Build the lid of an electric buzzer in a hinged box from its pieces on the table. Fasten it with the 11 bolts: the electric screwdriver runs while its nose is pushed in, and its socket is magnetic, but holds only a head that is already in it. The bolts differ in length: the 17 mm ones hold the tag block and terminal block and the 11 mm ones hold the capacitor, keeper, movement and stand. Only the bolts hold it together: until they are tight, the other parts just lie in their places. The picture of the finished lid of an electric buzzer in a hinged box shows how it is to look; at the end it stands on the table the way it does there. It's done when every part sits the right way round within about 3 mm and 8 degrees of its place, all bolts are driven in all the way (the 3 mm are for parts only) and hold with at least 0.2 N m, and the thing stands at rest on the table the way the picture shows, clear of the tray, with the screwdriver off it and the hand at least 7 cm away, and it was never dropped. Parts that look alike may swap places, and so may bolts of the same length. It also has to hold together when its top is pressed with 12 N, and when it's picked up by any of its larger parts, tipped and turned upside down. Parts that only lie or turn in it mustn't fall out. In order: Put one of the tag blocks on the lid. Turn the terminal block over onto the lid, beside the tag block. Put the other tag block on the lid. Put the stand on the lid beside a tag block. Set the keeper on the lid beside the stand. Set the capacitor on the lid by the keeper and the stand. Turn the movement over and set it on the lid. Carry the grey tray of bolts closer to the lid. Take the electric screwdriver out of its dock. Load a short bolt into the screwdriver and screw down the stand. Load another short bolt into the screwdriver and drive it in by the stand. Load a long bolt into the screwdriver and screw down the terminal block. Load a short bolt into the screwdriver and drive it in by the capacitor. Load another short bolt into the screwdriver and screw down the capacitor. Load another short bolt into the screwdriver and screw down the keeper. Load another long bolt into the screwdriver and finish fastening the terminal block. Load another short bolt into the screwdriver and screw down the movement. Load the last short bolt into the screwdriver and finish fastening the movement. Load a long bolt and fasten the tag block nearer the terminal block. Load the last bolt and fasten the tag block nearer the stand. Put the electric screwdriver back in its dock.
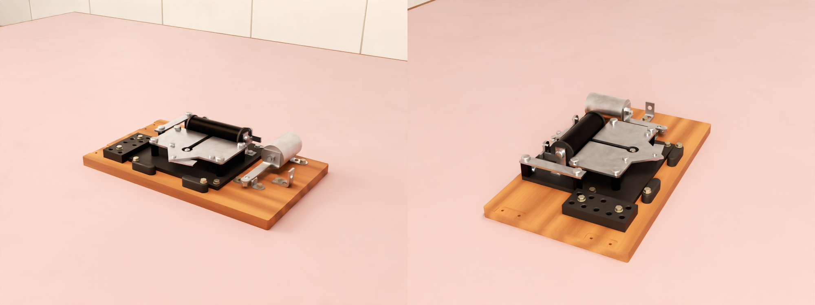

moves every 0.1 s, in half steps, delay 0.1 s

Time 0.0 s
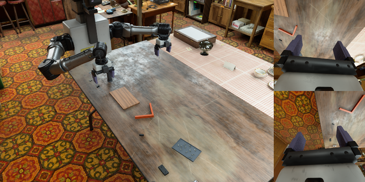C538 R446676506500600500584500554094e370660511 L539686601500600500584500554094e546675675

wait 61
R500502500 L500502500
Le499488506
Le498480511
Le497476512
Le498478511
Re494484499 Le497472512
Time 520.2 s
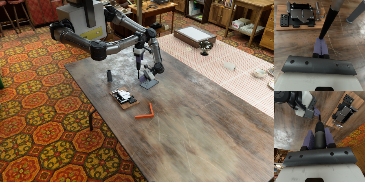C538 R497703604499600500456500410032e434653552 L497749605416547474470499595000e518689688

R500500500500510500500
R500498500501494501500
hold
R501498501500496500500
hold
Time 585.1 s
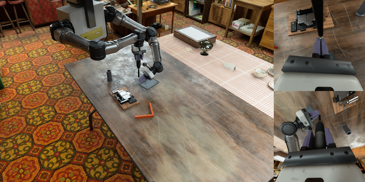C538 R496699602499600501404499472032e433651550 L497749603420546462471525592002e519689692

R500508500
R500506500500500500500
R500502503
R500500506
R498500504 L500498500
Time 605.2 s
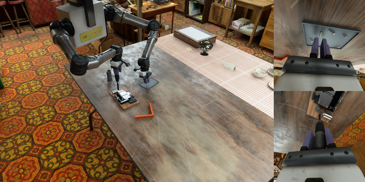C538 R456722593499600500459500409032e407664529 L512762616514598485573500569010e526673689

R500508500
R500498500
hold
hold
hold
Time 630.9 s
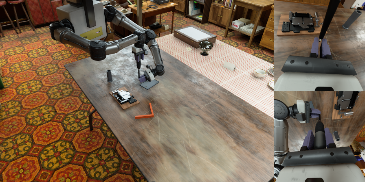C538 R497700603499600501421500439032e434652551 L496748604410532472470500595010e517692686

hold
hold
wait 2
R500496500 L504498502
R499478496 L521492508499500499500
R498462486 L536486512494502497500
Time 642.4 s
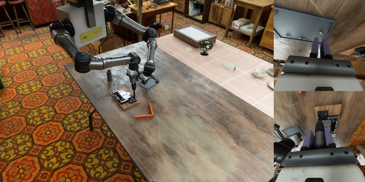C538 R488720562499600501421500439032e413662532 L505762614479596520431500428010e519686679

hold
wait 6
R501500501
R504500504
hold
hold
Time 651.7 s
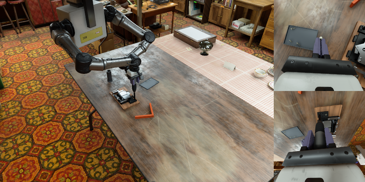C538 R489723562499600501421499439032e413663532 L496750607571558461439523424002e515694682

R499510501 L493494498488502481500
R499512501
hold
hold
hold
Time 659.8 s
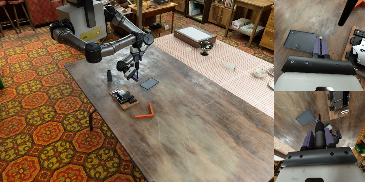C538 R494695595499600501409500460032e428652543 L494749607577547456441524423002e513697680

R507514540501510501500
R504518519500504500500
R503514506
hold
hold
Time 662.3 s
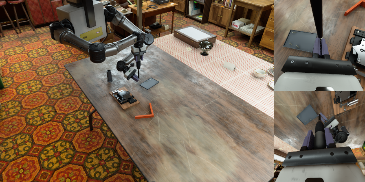C538 R496700603500600502406500465032e432656550 L494749607577547456441524423002e513697680

R500504500
R499504499
hold
R497502497
R496500496
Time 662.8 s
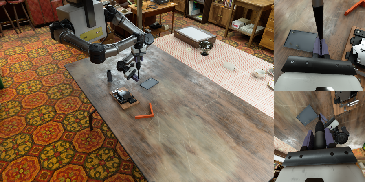C538 R496702602500600502406500465032e432656550 L494749607576547456441524423002e513697680

R495500494 L500498497494500503500
L499500496483500514500e505498511
R500502500 L497500494472500520500
L499498496471498522500
R501500501 L497498497475498518500
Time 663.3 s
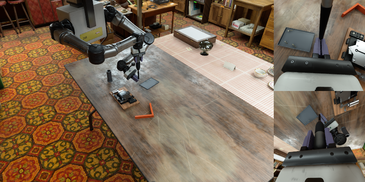C538 R495702602501600502406501465032e431657548 L494749606572548451439511421002e514697682

L497498497486500511500
hold
hold
hold
hold
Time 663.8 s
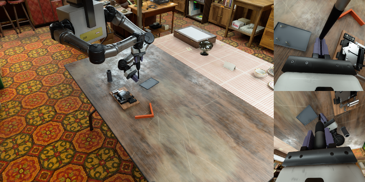C538 R495702602500600502406501465032e432657549 L493749605568549446439497421002e514697686

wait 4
R500502500499496501500
R501502501499482501500
R501502504499466501500e505490506
R501502504499460501500
R503502503499460501500
R503502503501460501500
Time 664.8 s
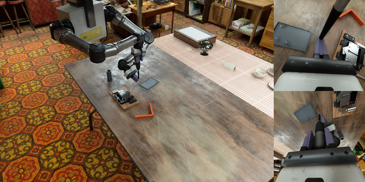C538 R496702603500600501415500448032e432655550 L493749605568549446439496421000e514696686

R503500503500460503500
R503498503501460501500
R503500503501460501500
R501500501501460501500
R501500504500462500500
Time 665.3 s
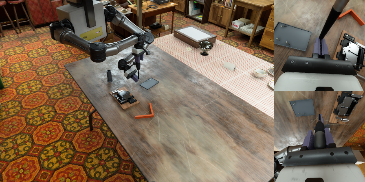C538 R496702603499600501439500421032e433655551 L493749605568549446439497421002e514697686

R501498504500462500500 L501500499
R501498504501460501500
R500498497500514500500 L500500500
hold
hold
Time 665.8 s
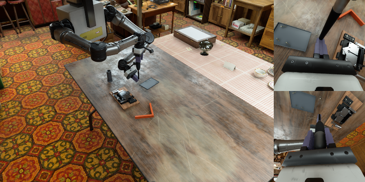C538 R496702604499600500459499409032e434655551 L493749605568549446439497420000e514697686

hold
hold
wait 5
L500500500500500500514
L500500500500500500510
hold
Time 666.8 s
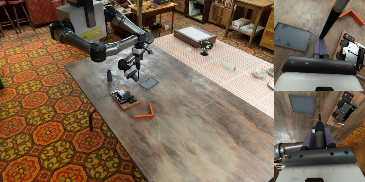C538 R496702603499600500452499412032e434655551 L493749605568549446439497421000e514697686

hold
hold
hold
hold
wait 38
R500488500
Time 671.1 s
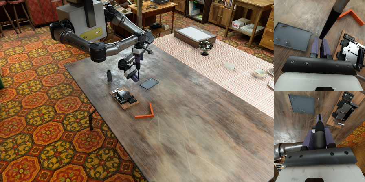C538 R496702603499600500452499412032e434655551 L493749605568549446439497421010e514697686

R500472500
R500462500
R500460500
R500466500
R501472501
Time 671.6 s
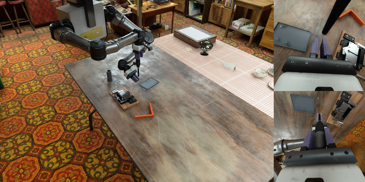C538 R496695604499600500452499412032e434652551 L493749605568549446439496421010e514697686

R501484501
R500492500
hold
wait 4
R501500499
R508506482
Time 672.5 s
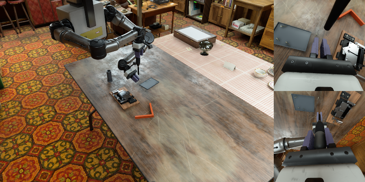C538 R496692604499600500452499412032e434650551 L493749605568549446439497421010e514697686

R517516460
R522530433
R524540417
R506546412e473516468
R478546421
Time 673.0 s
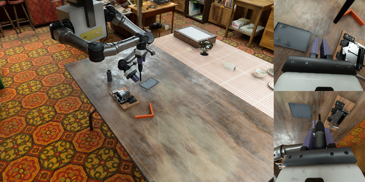C538 R501700589499600500452499412032e431653548 L493749605568549446439496421010e514697686

R442532459
R415516500501500501500
R401504529
R398502538
R414516534
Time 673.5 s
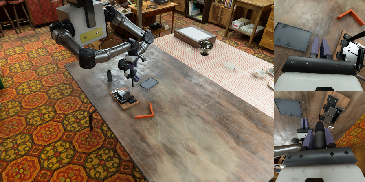C538 R483706585499600500452500412032e419657536 L493749605568549446439496421010e514697686

R438534525e475520485
R466548516
R487550507501500501500
R497542503
R500528500
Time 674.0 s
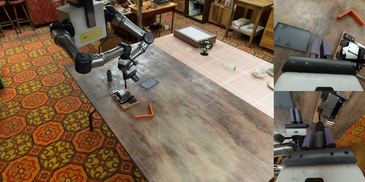C538 R471717589498600501452500412032e413663532 L493749605568549446439497421010e514697686

R500514500
hold
hold
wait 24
R500502500
R499504499
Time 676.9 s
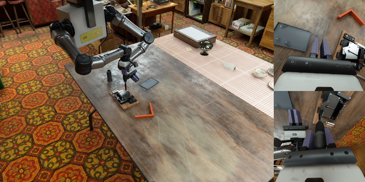C538 R471720589498600501452500412032e412666533 L493749605568549446439497421010e514697686

R499506499
R500504500
R500506500
R500508500
R500510500
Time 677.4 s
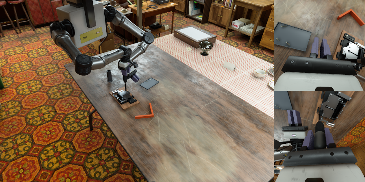C538 R471721589498600501452500412032e412667533 L493749605568549446439497421010e514697686

R501506499
hold
hold
R500498500
hold
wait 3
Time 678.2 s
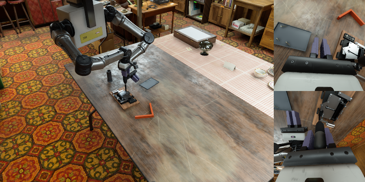C538 R471723589498600501452500412032e412668533 L493749605568549446439497421010e514697686

hold
hold
R500500500
hold
R500500500
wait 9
R500482500
R500462500
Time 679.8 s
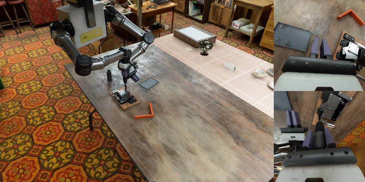C538 R471723589498600501452500412032e412668533 L493749605568549446439497421010e514697686

R501442499
R501432501
R501434501
R501448501
R500470500
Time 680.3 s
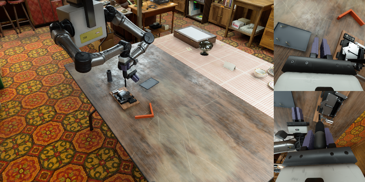C538 R471710589498600501452500412032e413661532 L493749605568549446439496421010e514697686

R500488500
hold
hold
hold
R500498500
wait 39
L501500499503498503500
L507504496508496514500
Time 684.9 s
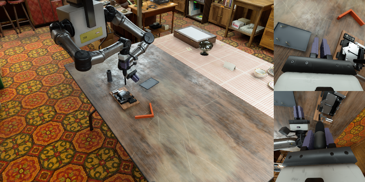C538 R471706589498600501452500412032e413659531 L493749605568549446439497421010e514697686

L512508489516494529500
L517512486524492540500
L517512484530488549500
L520512484532486552500
L520512484534486551500
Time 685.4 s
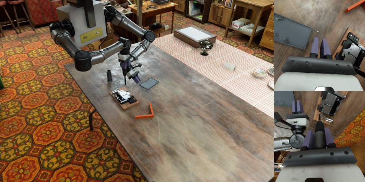C538 R471706589498600501452500412032e413659531 L496752603555573460446494416010e516693684

L519512485532484549500
L516516485531484545500
L516528488523488533500
L516536491515494522500
L511534495
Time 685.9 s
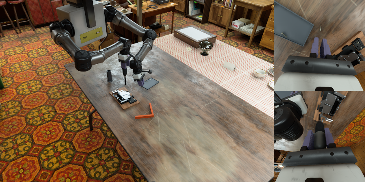C538 R471706589498600501452500412032e413659531 L501756599524597489459499409010e518689677

L509524497
L503512497500500500500
hold
hold
hold
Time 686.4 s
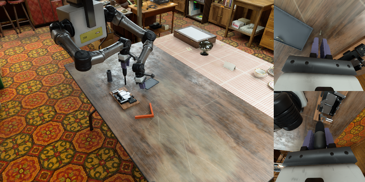C538 R471706589498600501452500412032e413659531 L503761598519598492460500408010e516690675

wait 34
L503500500
L513504493
L526508487500502500500
L533510483
L537512484500502500500
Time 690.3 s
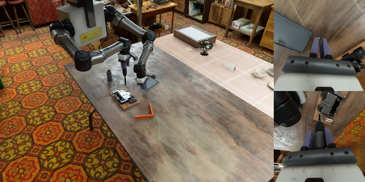C538 R471706589498600501452500412032e413659531 L506762596519598492459500409010e516690674

L532514487500502500500
L523516489e498496489
L511516495
L506516497
L500514500
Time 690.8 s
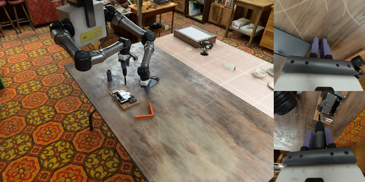C538 R471706589498600501452500412032e413658531 L512766593519598492458500409010e516690671

L500508500
hold
L500502500500500500490
hold
hold
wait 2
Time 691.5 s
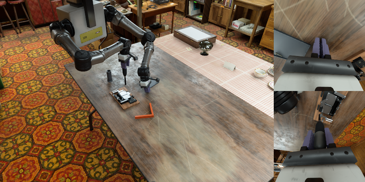C538 R471706589498600501452500412032e413659531 L512768593519598492458500409003e515690671

hold
hold
hold
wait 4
L501492501
L500470503
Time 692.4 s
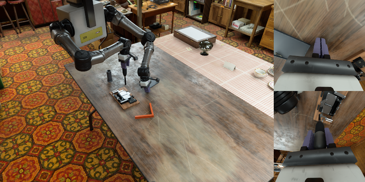C538 R471706589498600501452500412032e413658531 L512768593519598492458500409002e515690671

L499448501497498506500
L494436500492494518500
L487440501488488531500
L484456501486484543500
L482470501484482550500
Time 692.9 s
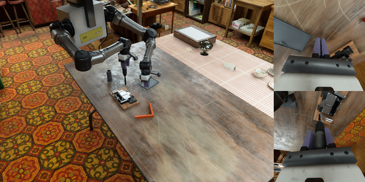C538 R471706589498600501452500412032e413658531 L510754594505599486465489407002e519686676

L479474501484482553500
L480474502487482553500
L480472502490482556500
L480472502493484556500
L480470502495486556500
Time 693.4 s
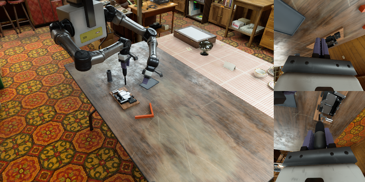C538 R471706589498600501452500412032e413658531 L505747594461588472492467406002e519688686

L482470501495486556500
L482468501497488558500
L481470504500490558500
L481468504502492555500
L484472504503494550500
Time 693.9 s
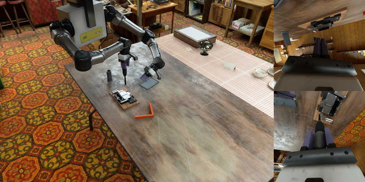C538 R471706589498600501452500412032e413658531 L500739595426558465520468407002e516694688

L489478502502496540500e492512494
L493484501501498527500
L496492501501500513500
hold
hold
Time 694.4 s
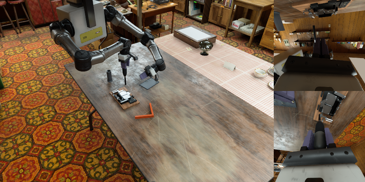C538 R471706589498600501452500412032e413658531 L498734595415538463529476407002e513697687

hold
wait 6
R500490500
R500468500
R500444497 L501500499
R500424497e503452494
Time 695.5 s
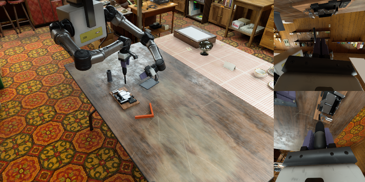C538 R471702589498600501452500412032e413657531 L498734595415538464529476407002e513697687

R501414499
R508410500500508500500
R517422503500520500500
R534452507500538500500
R546482509500552500500
